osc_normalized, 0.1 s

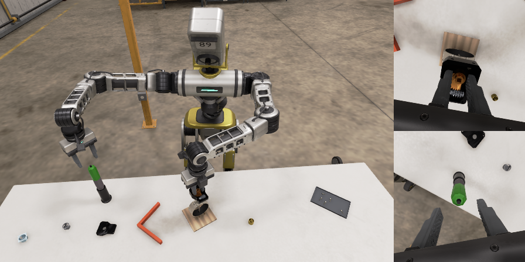R 441 -467 273, 1 -1 -100, 79 -61 1, 56. L 500 -29 190, -4 -1 -100, -54 84 1, 23. Base. Camera 1024 25 944, -75 -7 -65, -7 100 -3

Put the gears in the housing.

[0.000, 0.000, 0.000, 0.000, 0.000, 0.000, -0.01, 0.000, -0.001, 0.006, 0.000, 0.000, 0.000, 0.58, 0.000, 0.000, 0.000]
